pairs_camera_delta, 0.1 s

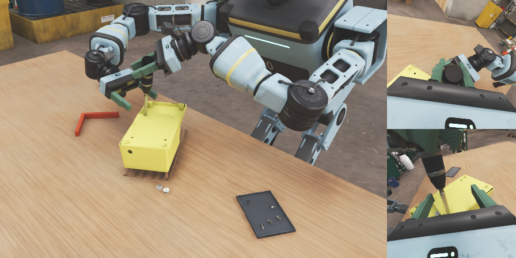R -152 -83 1094, 72 56 -40, -66 38 -65, 90. L -157 -162 1036, -91 38 17, -15 -67 73, 32. Base. Camera 656, 0 -86 -51

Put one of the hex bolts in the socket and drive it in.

R: position x=+0 y=+1 z=+0 | L: position x=-1 y=+3 z=+1 rotation rx=+1.0 ry=+0.4 rz=-0.2 grip=-32 | base forward=+0 left=+0 turn_left=+0.0
